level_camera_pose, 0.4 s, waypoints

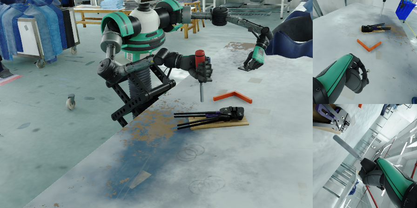R 164 473 1185, 46 17 -87, 87 11 48, 0, tips 37 65 102, 19 34 73, 5 33 73, -9 28 70, -21 27 69. L 418 640 1692, -62 77 15, 1 -18 98, 0, tips 18 -40 106, 19 -54 108, 7 -45 63, -10 -43 56, -22 -41 51. Base. Camera 720, -4 43 90, 100 9 0
R541618546546517413587511548000t500500500i500500500m500500500r500500500l500500500 L604660673438577515501482598000t500500500i500500500m500500500r500500500l500500500 B500500500

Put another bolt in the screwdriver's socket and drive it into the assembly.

R561610574564531430575491565000t497508495i502510479m500510482r498511479l498513479 L595656665418558494473471592000t503483489i504517486m500500501
